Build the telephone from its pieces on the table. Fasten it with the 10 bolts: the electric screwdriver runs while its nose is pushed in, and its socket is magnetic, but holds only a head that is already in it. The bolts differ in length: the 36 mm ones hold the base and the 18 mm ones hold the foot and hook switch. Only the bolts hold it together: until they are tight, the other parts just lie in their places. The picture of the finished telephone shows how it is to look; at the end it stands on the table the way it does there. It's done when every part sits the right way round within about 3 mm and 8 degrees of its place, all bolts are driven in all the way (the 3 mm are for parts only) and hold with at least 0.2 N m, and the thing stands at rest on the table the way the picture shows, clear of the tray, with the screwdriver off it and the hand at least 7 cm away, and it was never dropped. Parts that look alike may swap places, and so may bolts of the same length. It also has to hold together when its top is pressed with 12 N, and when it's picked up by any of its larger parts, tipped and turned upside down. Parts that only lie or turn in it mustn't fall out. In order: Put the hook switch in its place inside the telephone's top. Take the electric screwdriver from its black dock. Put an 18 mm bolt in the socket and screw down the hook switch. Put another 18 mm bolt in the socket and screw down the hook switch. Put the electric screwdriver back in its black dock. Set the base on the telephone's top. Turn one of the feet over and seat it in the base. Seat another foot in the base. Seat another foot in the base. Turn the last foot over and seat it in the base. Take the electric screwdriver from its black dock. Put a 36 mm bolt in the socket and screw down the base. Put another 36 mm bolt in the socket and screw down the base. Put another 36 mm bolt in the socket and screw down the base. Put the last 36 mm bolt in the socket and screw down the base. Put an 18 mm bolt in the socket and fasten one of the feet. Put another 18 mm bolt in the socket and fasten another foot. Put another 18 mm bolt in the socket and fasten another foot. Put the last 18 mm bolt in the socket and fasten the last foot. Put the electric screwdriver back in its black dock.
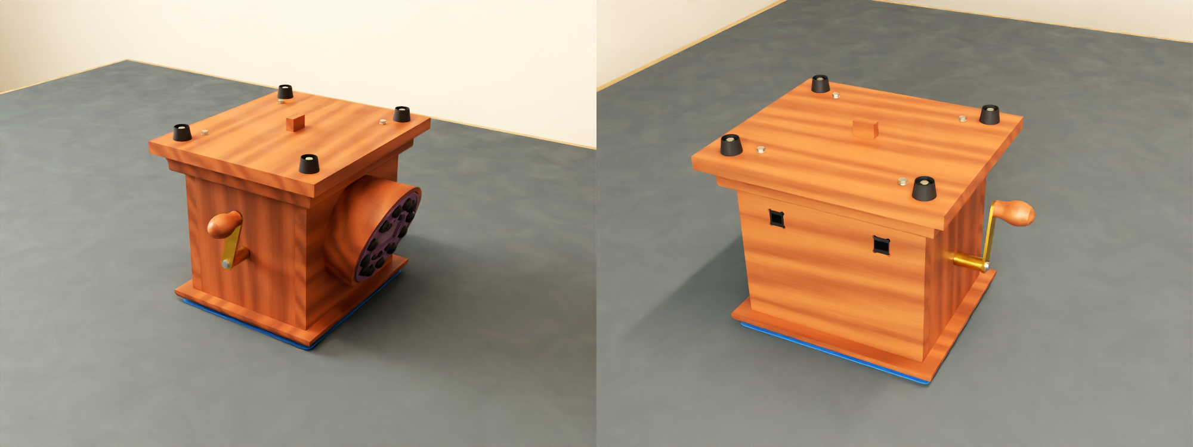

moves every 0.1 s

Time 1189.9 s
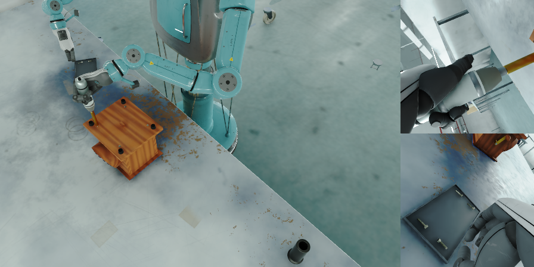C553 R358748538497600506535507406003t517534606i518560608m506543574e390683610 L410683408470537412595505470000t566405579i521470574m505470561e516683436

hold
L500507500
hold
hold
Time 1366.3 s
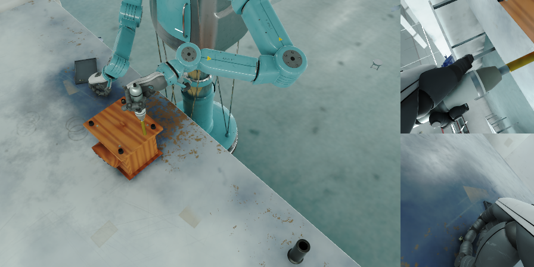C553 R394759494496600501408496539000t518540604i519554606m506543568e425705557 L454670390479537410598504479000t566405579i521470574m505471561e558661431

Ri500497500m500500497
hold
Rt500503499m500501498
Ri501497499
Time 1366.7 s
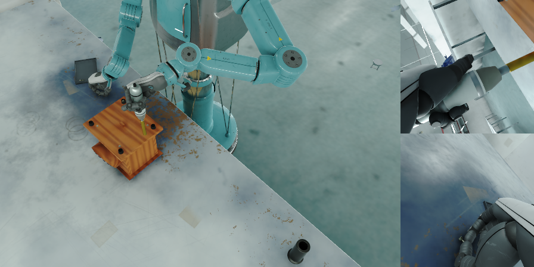C553 R394759494496600501408496539000t518540605i519554606m506544565e425705557 L454670390479537410598504479000t566405579i521470574m505471561e558661431

hold
Ri501496499
hold
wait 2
Rt500504499
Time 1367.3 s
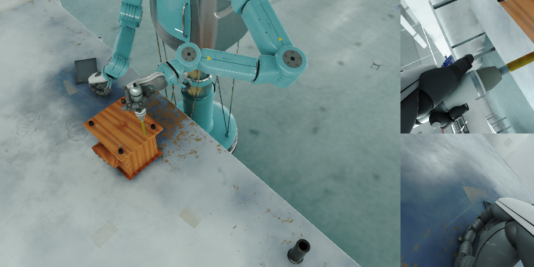C553 R394759495496600501408496540000t518540605i520554606m506544565e425705557 L454670390479537410598504479000t566405579i521470574m505471561e558661431

R501502500
R501501500
Rt500504498
R501499500
R501498500i500495498
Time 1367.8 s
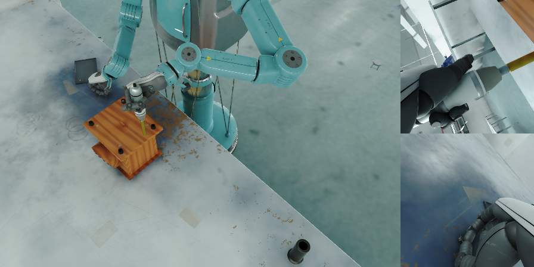C553 R394759494496600501408496539000t518541605i520554607m506544565e425705557 L454670390479537410598504479000t566405579i521470574m505471561e558661431

R500496500t500504498
hold
R499497500t501505497i501495497
Rt501506497i501494497m500501499
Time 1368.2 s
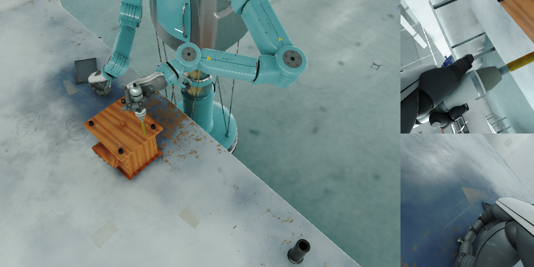C553 R394758494497600501408496539000t518541605i519553607m506544565e425705557 L454670390479537410598504479000t566405579i521470574m505471561e558661431

hold
Rm500501499
Ri501494496m500500499
hold
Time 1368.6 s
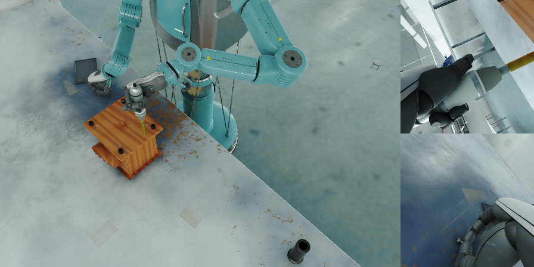C553 R394758494497600501408496539000t518541606i519553607m506545563e425705557 L454670390479537410598504479000t566405579i521470574m505471561e558661431

hold
hold
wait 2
R500495501t501504498i501496497
R500487501t501503499i501497498
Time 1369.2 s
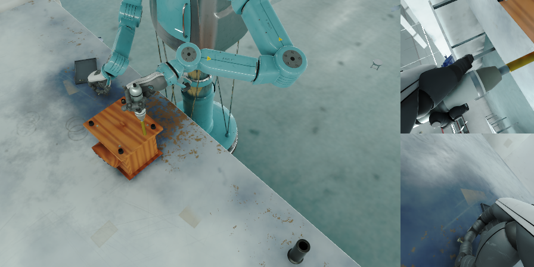C553 R394756494497600501408496539000t518541606i519553607m506545563e425705557 L454670390479537410598504479000t566405579i521470574m505471561e558661431

R500487501t500502499
Ri500498498
R500499500t500501499m500500501
Rm500499502
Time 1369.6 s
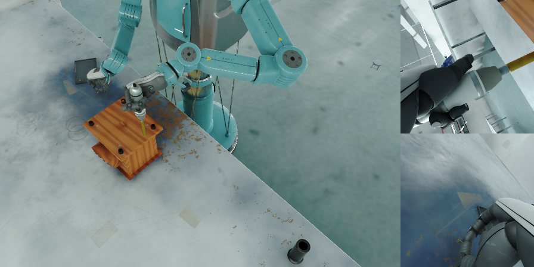C553 R394754495497600501408496539000t518541605i519553607m506545563e425705557 L454670390479537410598504479000t566405579i521470574m505471561e558661431

Ri500498499m500499503
Rt500501500
Rm500500502
hold
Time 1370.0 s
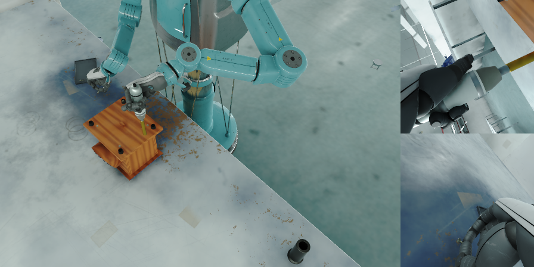C553 R394754495497600501408496539000t518540606i519553607m506544566e425705557 L454670390479537410598504479000t566405579i521470574m505471561e558661431

Rm500500502
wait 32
Rt499500500
hold
hold
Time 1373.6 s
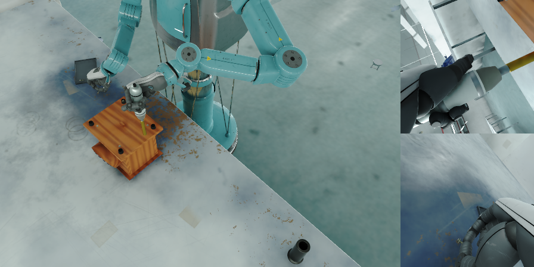C553 R394754495497600501408496539000t518540606i519553607m506544567e425705557 L454670390479537410598504479000t566405579i521470574m505471561e558661431

Rt500501500
hold
hold
hold
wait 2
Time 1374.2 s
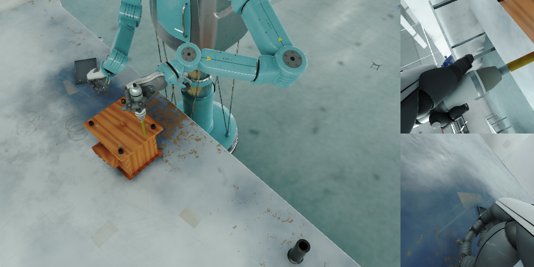C553 R394754495497600501408496539000t517540606i519553607m506544567e425705557 L454670390479537410598504479000t566405579i521470574m505471561e558661431

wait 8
Rt501501500
hold
hold
hold
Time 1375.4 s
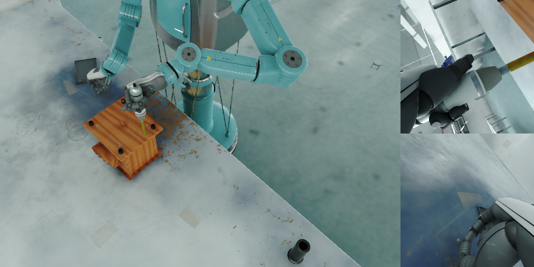C553 R394754495497600501408496539000t518540606i519553607m506544567e425705557 L454670390479537410598504479000t566405579i521470574m505471561e558661431

hold
hold
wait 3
R500496500 L498499502
R500492500500499499500 L496499504
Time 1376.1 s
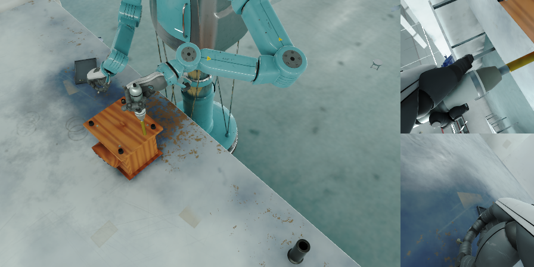C553 R394753495497600501408496539000t518540606i519553607m506544567e425705557 L453670390479537410598504479000t566405579i521470574m505471561e558661431

R500489498499496498500e493500504 L493498508500501500500
R501490496497492496500 L491497511
R503494495496488494500 L488497515
R503500495496486492500 L485497518
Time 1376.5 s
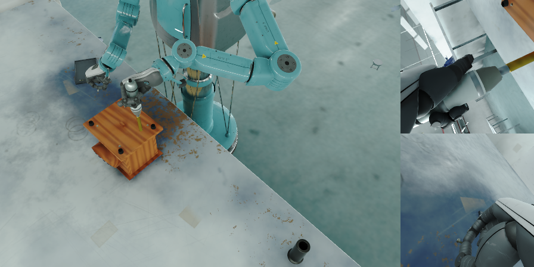C553 R395749493502600498404502529000t518540606i519553607m506544568e422705560 L450670395478537410598504478000t566405579i521470574m505471561e554665431

R504503495495484490500 L483497521
R504503495495484490500 L481497522501501500500
R504502496495484491500 L481496523
R504501496494485491500 L482496523500501500500
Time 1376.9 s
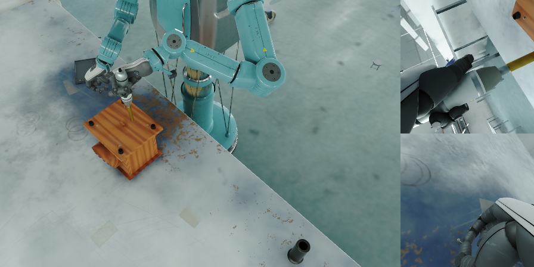C553 R397750491516598494402517506000t518540606i519553607m506544568e419706565 L442669403477537410597504477000t566405579i521470574m505471561e543671430

R504501496493485491500 L482496524500501500500
R505501496492485491500e491499516 L482496524
R506500496491486491500 L482496524501501500500
R506498496490487491500t500501500 L483497524
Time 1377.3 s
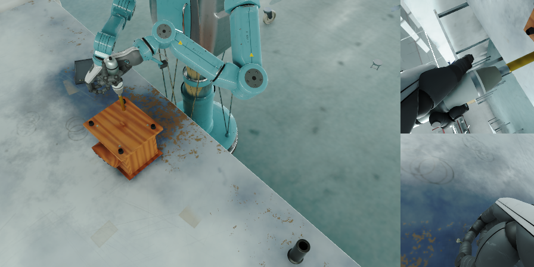C553 R400751489531594489406529483000t518540606i519553607m506544568e416706572 L434667413476537410597504476000t566405579i521470574m505471561e532676431

R506497496488488491500 L483497525
R506496495486490491500 L483496525500501500500
R504495495485492492500 L483495525
R504494495484493493500 L483496525
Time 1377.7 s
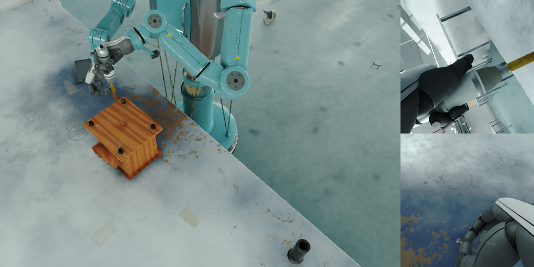C553 R403749486545587478414535463000t518540606i519553607m506544568e414706579 L427666423475537410597505475000t566405579i521470574m505471561e519679433

R504493494484495492500 L483497525501501500500
R503491495483496492500 L484497525
R502490495482497492500 L484496525500501500500
R502490495482499493500 L484496526500501499500
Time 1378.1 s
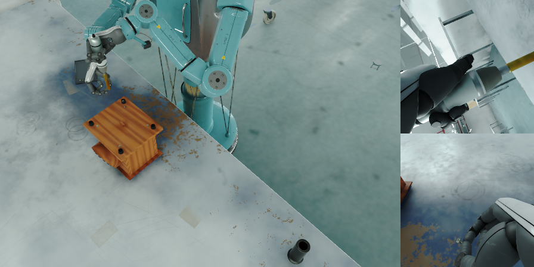C553 R405745484556574462421534449000t518541606i519553607m506544568e415706586 L419665433474537411597505474000t566405579i521470574m505471561e507681437

R501489495483500493500 L484496526
R501488495483500493500 L485496526501501500500
R500487496482501493500e499498513 L485496526
R500487496482501493500 L485496526
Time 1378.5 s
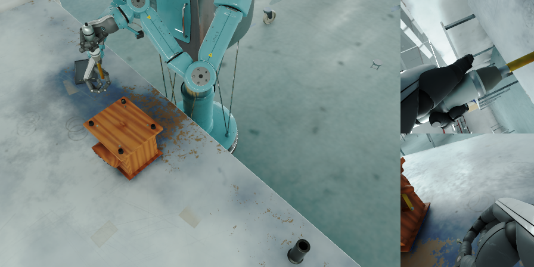C553 R405739481563556445424528442000t518541606i519553607m506544568e416706591 L413663444473537411596504473000t566405579i521470574m505471561e496681442

R499486497482501492500 L485497526500501500500
R500486498482501492500 L486496526
R500486499482501493500 L487496526501501500500
R499485499482501493500 L487496527501501500500
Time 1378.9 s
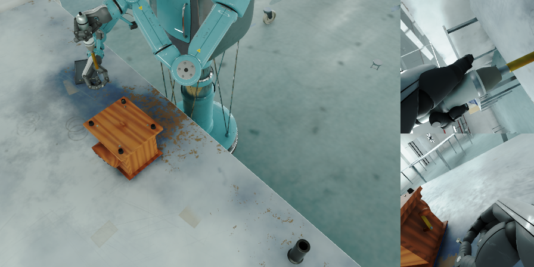C553 R405732479567533433426521436000t518540606i519553607m506544568e415705595 L406662455473537411596504472000t566405579i521470574m505471561e486681449

R498485500482501493500 L487497526e479494514
R497485501482502493500 L488498525500501500500
R498484502482502493500t499501499 L489499523
R498484502482501493500 L491500520
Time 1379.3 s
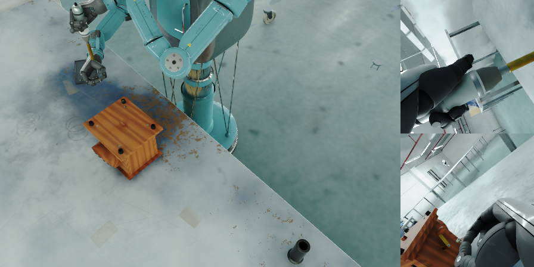C553 R404725479567509426426512434000t518540606i519553607m506544568e421708594 L401661465472536411596504471000t566405579i521470574m505471561e478679455

R498485503482500494500 L493502515501501500500
R498486504483500494500 L495503511
R499489503487500495500 L497504506
R499493503492500497500 L498504503
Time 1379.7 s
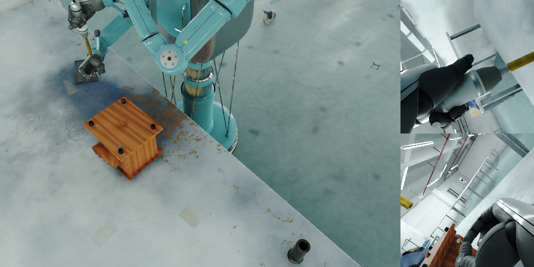C553 R403719481567486427427504432000t517540606i519553607m506544568e430711588 L398662470471537412595505470000t566405579i521470574m505471561e475679458

R499496502495500499500
hold
hold
hold
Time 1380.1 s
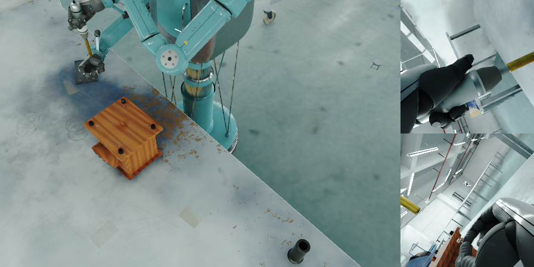C553 R403717481567482428427501432000t517540606i519553607m506544568e432711587 L398663470471537412595505470000t566405579i521470574m505471561e476679458

hold
L501500500500500499500
hold
L500499501
hold
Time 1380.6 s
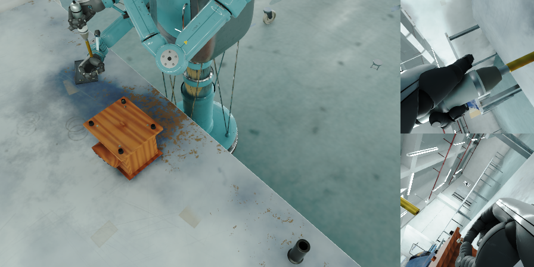C553 R403718481567482428427501432000t517540606i519553607m506544568e431711587 L398663470471537412595504470000t566405579i521470574m505471561e475679458

hold
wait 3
Rt501502499
hold
hold
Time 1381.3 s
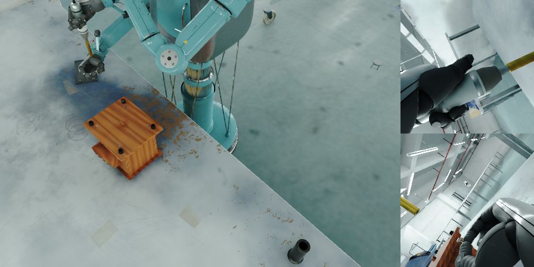C553 R403718481567482428427501432000t518540606i519553607m506544568e431711587 L398663470471537412595504470000t566405579i521470574m505471561e475679458

hold
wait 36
Ri500499500
hold
hold
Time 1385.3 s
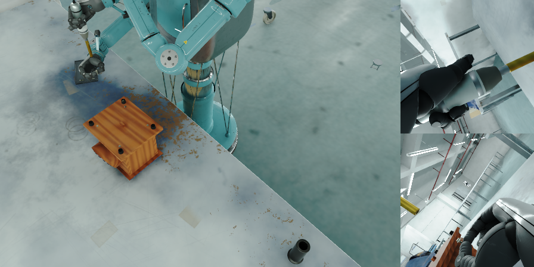C553 R403718481567482428427501432000t518541606i519553608m506544568e431711587 L398663470471537412595504470000t566405579i521470574m505471561e475679458

hold
hold
Ri500498499
hold
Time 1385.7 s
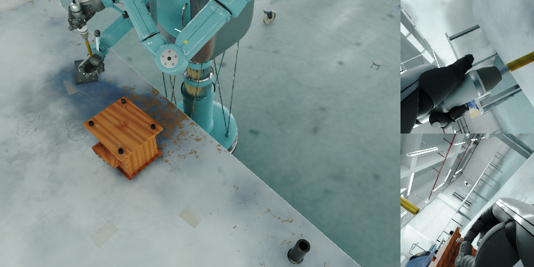C553 R403718481567482428427501432000t518541606i519553608m506544568e431711587 L398663470471537412595504470000t566405579i521470574m505471561e475679458

hold
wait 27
Rt500501499
hold
R500498500
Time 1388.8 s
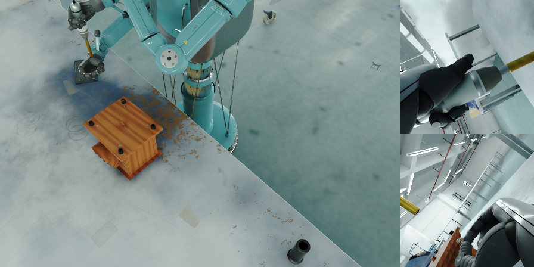C553 R403718481567482428427501432000t518540606i519553608m506544568e431711587 L398663470471537412595504470000t566405579i521470574m505471561e475679458

R500495500e495498505
R500490500500499500500
R500484501
R500479501
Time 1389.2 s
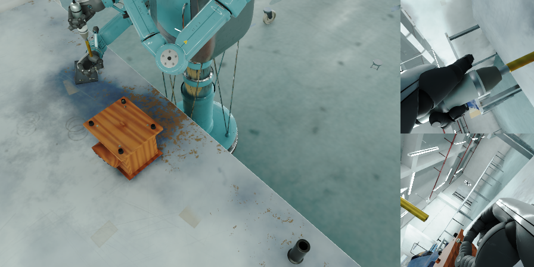C553 R403712482567482428427501432000t518540606i519553608m506544568e429710589 L398663470471537412595504470000t566405579i521470574m505471561e475679458

R500478501499500500500
R500479501
R500482500
R500487500
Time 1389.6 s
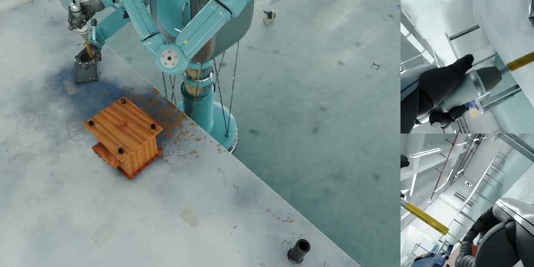C553 R403704482567482428427501431000t518540606i519553608m506544568e427710592 L398663470471537412595504470000t566405579i521470574m505471561e475679458

R499491500
R499495500
R500497500
hold
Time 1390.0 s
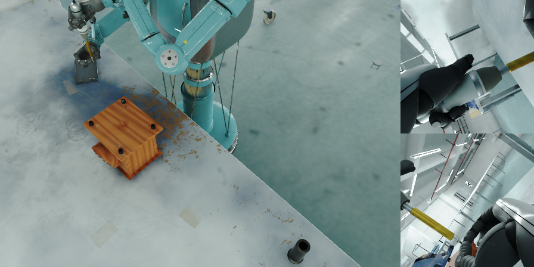C553 R403702482567481428427501432000t518540606i519553608m506544568e426709593 L398663470471537412595504470000t566405579i521470574m505471561e475679458

hold
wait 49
R500500500499500500500
R500499500499501501500
R501498500498503501500
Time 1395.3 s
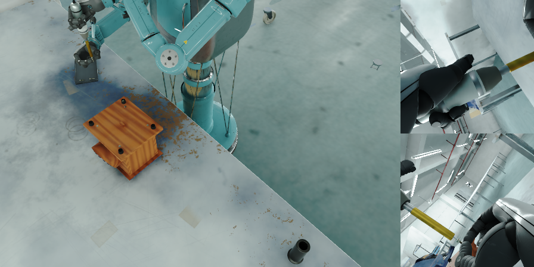C553 R403702482567481428427500432000t518540606i519553608m506544568e427710593 L398663470471537412595504470000t566405579i521470574m505471561e475679458

R501497499498504500500
R500496499498504500500
R500496499
R500497500499500500500
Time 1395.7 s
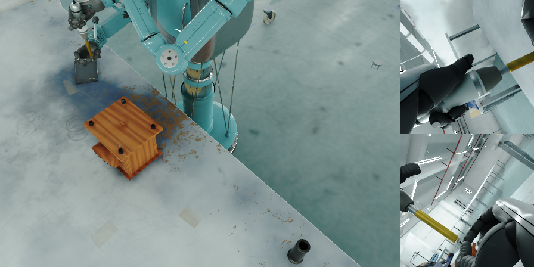C553 R403701481563480425424498436000t518540606i519553608m506544568e430710592 L398663470471537412595504470000t566405579i521470574m505471561e475679458

R501498500500498500500
R500499500500496500500
R500499499500495500500t500501500
R500499500500496500500
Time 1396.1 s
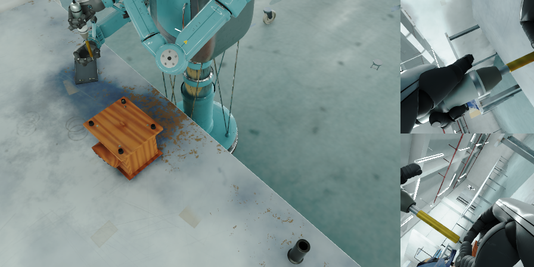C553 R403700481567479429427498432000t518540606i519553608m506544568e427710592 L398663470471537412595504470000t566405579i521470574m505471561e475679458

R501500501500497500500
R501500501500499500500
R500500501500502500500
R499500501500504500500
